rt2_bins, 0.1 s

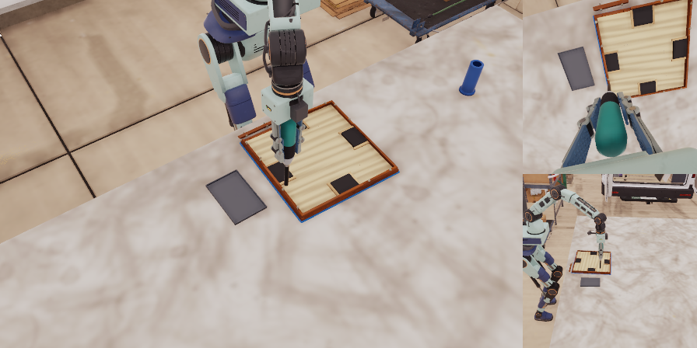R 570 -303 192, 4 1 -100, -2 100 1, 35. Base. Camera 1214 -796 1099, -53 34 -78, 56 83 -1

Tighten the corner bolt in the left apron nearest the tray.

0 139 127 125 128 128 144 255 128 128 128
